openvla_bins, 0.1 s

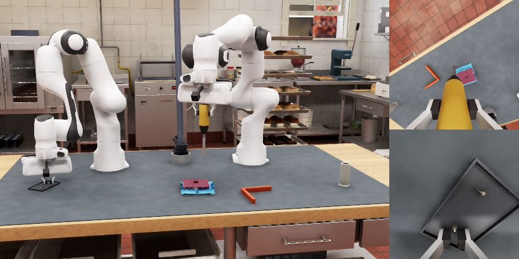R -633 224 1854, 0 98 21, -97 5 -26, 10. L 35 -64 1575, -2 99 16, -93 -8 35, 37. Camera 612, 0 -98 -20

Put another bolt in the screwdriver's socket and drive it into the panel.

128 128 128 128 128 128 62 128 128 128 128 128 128 85
